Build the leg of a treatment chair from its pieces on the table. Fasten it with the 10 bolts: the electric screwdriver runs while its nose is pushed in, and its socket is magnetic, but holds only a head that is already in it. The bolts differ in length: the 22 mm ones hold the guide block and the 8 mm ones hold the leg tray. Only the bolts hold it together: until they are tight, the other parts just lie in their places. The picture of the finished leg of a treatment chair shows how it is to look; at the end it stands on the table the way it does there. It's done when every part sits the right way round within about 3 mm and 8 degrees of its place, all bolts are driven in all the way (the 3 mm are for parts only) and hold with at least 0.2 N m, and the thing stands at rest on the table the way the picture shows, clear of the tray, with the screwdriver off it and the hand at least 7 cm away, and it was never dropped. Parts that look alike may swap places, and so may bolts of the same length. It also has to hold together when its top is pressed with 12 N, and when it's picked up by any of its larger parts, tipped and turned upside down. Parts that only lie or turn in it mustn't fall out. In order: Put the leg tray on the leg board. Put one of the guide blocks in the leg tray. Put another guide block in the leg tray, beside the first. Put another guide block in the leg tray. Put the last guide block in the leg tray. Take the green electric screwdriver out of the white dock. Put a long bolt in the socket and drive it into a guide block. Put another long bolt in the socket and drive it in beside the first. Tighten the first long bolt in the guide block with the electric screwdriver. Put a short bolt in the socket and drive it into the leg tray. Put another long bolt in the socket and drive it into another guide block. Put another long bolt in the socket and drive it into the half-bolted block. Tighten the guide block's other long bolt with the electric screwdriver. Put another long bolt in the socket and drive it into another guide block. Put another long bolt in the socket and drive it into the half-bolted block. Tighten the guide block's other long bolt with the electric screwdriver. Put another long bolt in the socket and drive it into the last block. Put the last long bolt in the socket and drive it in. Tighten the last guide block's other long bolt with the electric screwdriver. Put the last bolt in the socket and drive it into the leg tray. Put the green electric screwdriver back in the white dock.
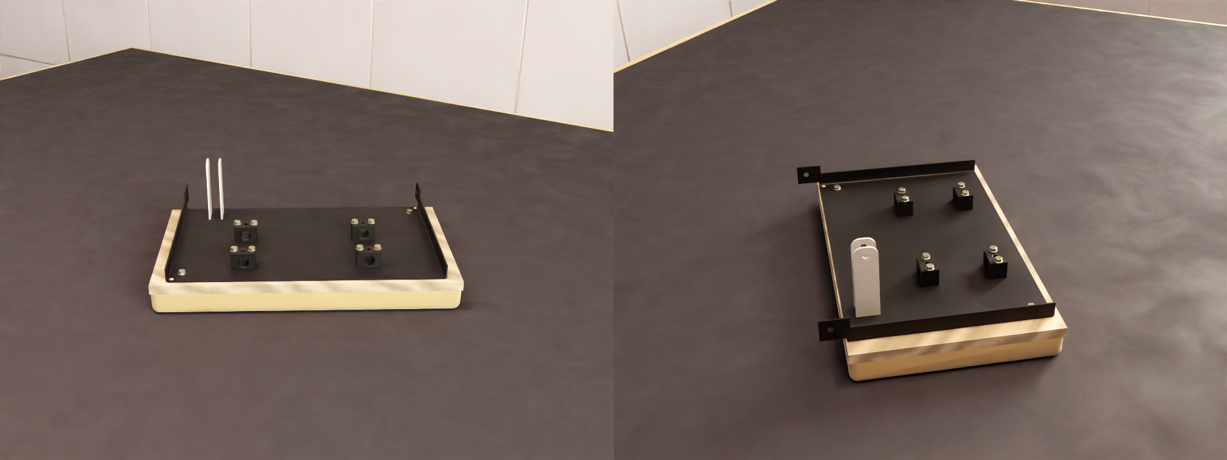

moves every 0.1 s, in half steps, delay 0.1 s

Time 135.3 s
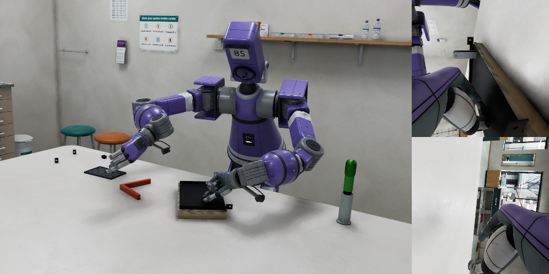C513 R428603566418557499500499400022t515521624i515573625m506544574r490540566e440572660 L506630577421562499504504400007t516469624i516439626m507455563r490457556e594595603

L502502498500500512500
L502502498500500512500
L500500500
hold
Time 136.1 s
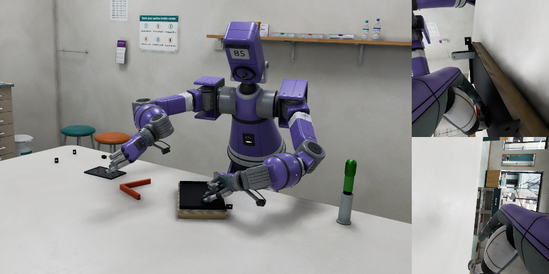C513 R428603566418557499500499400022t515521624i515573625m506544574r490540566e440572660 L506630577416555499504504400007t516469624i516439626m507455563r490457556e596597604

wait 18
L500500500500500502500
L500500500503500506500
L502500500506500509500
L502500500506500509500
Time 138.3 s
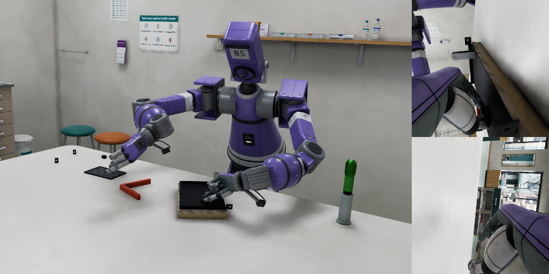C513 R428603566418557499500499400022t515521624i515573625m506544574r490540566e440572660 L506630577415553500504506400007t516469624i516439626m507455563r490457556e595598604

L502500498503500508500
hold
L500500500500500502500
hold
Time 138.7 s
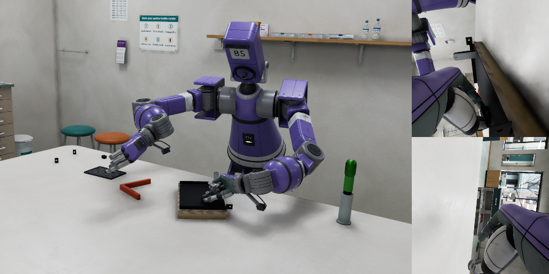C513 R428603566418557499500499400022t515521624i515573625m506544574r490540566e440572660 L506630577413549501504508400007t516469624i516439626m507455563r490457556e595599605

hold
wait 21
L500502500
hold
L500502502
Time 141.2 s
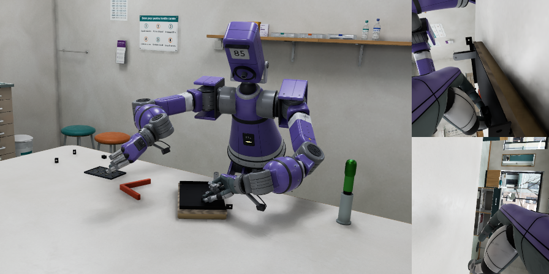C513 R428603566418557499500499400022t515521624i515573625m506544574r490540566e440572660 L506630577413549501504508400007t516469624i516439626m507455563r490457556e595599605

hold
hold
hold
hold
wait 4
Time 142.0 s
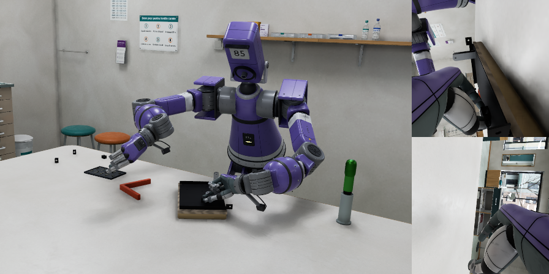C513 R428603566418557499500499400022t515521624i515573625m506544574r490540566e440572660 L506630577413549501504508400007t516469624i516439626m507455563r490457556e595599605

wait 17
Lt502485495i502516494
Lt501493498i501507498
Lt500501500i501500500
Li500499500
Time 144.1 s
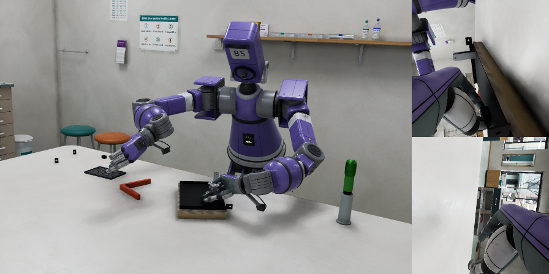C513 R428603566418557499500499400022t515521624i515573625m506544574r490540566e440572660 L506630577413549501504508400008t516471624i516439626m507455563r490457556e595599605

Lt500501500i500498500
Lt500502500i499498500
Lt500504500i500496500
Lt500508500i500491500m500499503r500502504
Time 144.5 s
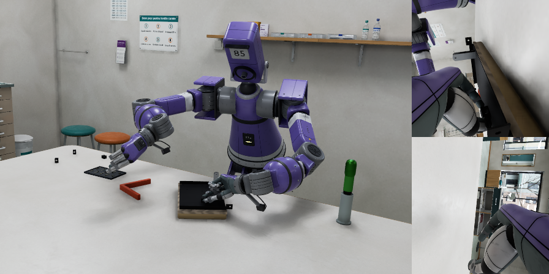C513 R428603566418557499500499400022t515521624i515573625m506544574r490540566e440572660 L506630577413549501504508400013t516473625i516435626m507455563r490457556e595599605

Lt500505500i500493500m500501504r500503506
Lt499503500m499500506r500502506
Lm499500506r500500506
Lm500500506
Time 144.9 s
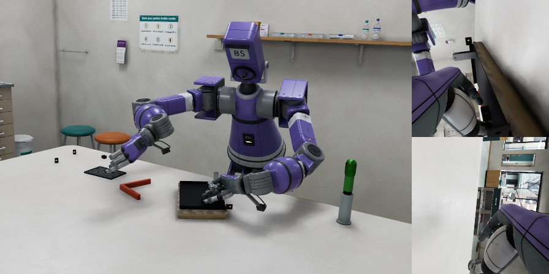C513 R428603566418557499500499400022t515521624i515573625m506544574r490540566e440572660 L506630577413549501504508400021t515479625i516428626m506456569r490460563e595599605

Lm500500502r500500503
L502496500m500500502
L504490499
L506476499
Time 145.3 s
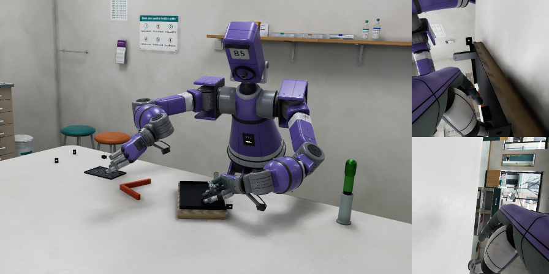C513 R428603566418557499500499400022t515521624i515573625m506544574r490540566e440572660 L506629577413549501504508400022t515479625i516428626m506456573r490460566e596599605

L506462501m500501501
L504446501
L504434501e516472487
L502424502
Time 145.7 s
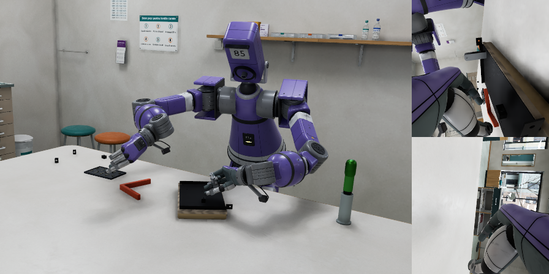C513 R428603566418557499500499400022t515521624i515573625m506544574r490540566e440572660 L507619577413549500504508400021t515479625i516428626m506457574r490460566e599596603

L500422502
L500436500
L500458500
L500480500
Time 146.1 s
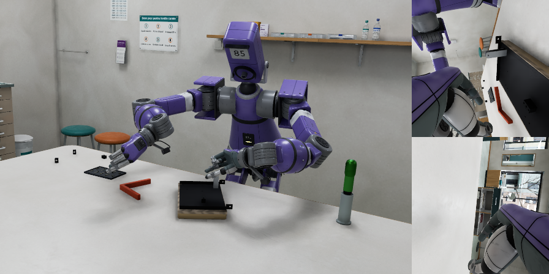C513 R428603566418557499500499400022t515521624i515573625m506544574r490540566e440572660 L508606577413549500504508400021t515479625i516428626m506457574r490460566e600591601

hold
hold
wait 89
R497500505500502500500
R490498512498504500500
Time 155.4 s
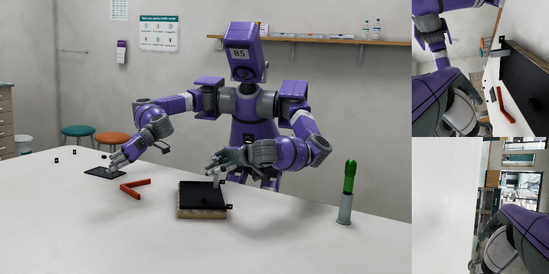C513 R428603566418557499500499400022t515521624i515573625m506544574r490540566e440572660 L508605578413549501504508400021t515479625i516428626m506457574r490460566e600591601

R474496529496512499500
R456496552493520497500
R443498573493526497500
R436500586493528497500
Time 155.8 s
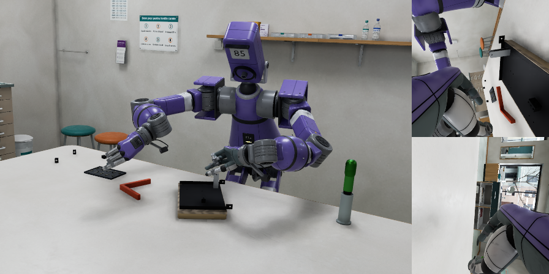C513 R422603574419558506490496401022t515521624i515573625m506544574r490540566e436573667 L508605577413549501504508400021t515479625i516428626m506457574r490460566e600591601

R432502589491528497500e465496567
R430504587491526497500
R428504589492526499500
R430502589494526499500
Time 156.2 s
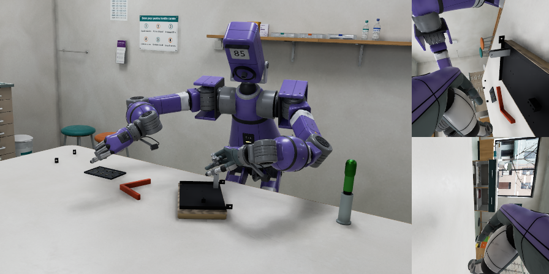C513 R408603593422561517472490405022t515521624i515573625m506544574r490540566e429573682 L508605578413549501504508400021t515479625i516428626m506457574r490460566e600591601

R432502589494526499500
R430502589492526499500
R430506589492524501500e487488567
R432508589494524501500
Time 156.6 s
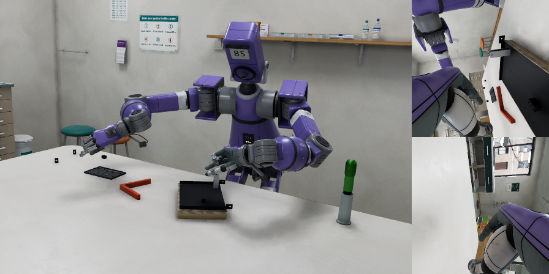C513 R394604612426562527455485412022t515521624i515573625m506544574r490540566e426572696 L508605578413549501504508400021t515479625i516428626m506457574r490460566e600591601

R436510586494524501500
R434510586494524501500
R431506585492524501500
R432506587492522501500
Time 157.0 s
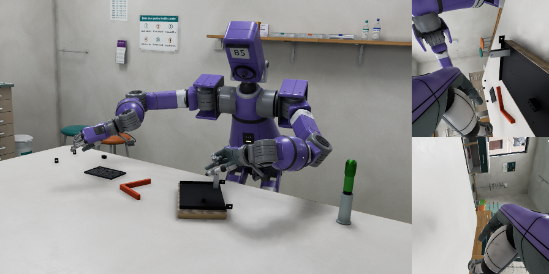C513 R381606630431563536441481421022t515521624i515573625m506544574r490540566e425570708 L508605578413549501504508400021t515479625i516428626m506457574r490460566e600590601

R427510594492524501500
R425512594494524501500
R426514590494522503500
R430514587492522503500 L500500498
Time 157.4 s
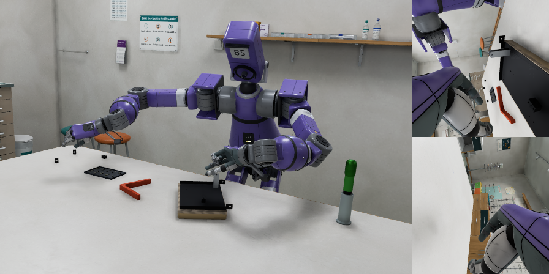C513 R366608649437564544429476433022t515521624i515573625m506544574r490540566e426567719 L508605578413549501504508400021t515479625i516428626m506457574r490460566e600590601

R432514587492522503500
R432514587494524503500
R434514586494522503500
R434518586492522503500 L500500500
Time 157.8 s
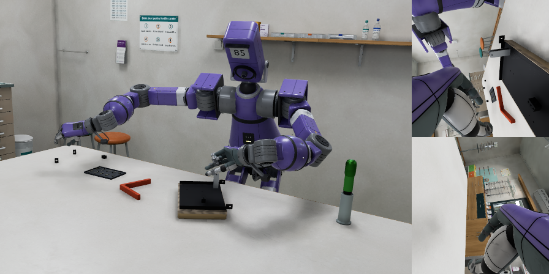C513 R352611667443565551420472447022t515521624i515573625m506544574r490540566e427565724 L508605577413549501504508400021t515479625i516428626m506457574r490460566e600590601

R432520591493522505500
R432522591495524505500
R430524591495524505500
R432528587495522505500
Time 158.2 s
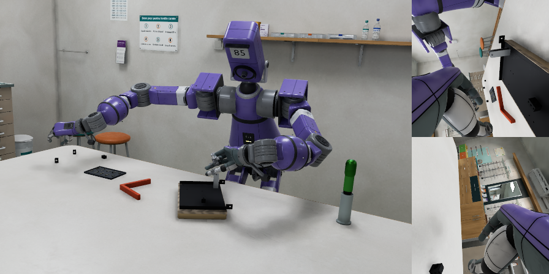C513 R339615686450566556413467462022t515521624i515573625m506544574r490540566e427565725 L508605577413549501504508400021t515479625i516428626m506457574r490460566e600590601

R429534585495522505500
R431538583495522507500
R439544571495520507500
R451550559497516505500e496542442
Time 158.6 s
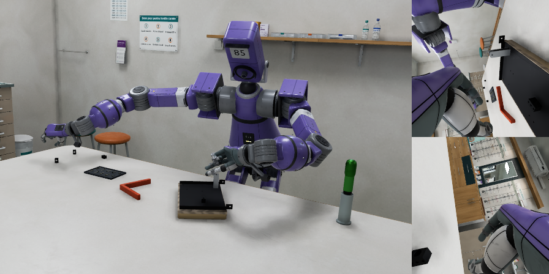C513 R325622704457566561410463477023t515521624i515573625m506544574r490540566e426572718 L508605577413549501504508400021t515479625i516428626m506457574r490460566e600590601

R470544538498508502500 Le502498498
R483526517
R493516509
hold
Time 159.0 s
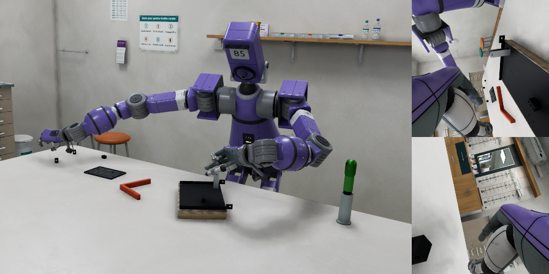C513 R320630712460566563409461483023t515521624i515573625m506544574r490540566e426577710 L508605577413549501504508400021t515479625i516428626m506457574r490460566e600590601

hold
hold
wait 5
R500502500
hold
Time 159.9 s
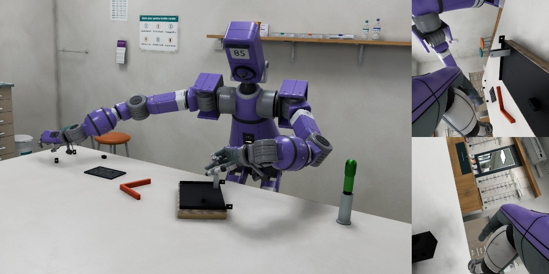C513 R320630712460566563409461483023t515521624i515573625m506544574r490540566e426577710 L508605577413549501504508400021t515479625i516428626m506457574r490460566e600590601

hold
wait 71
R500496500498502500500t500504500i500496500
R502486498496504499500i500495499r500500499
R503474495487510498500t500509499i501491498m500500497r500500497
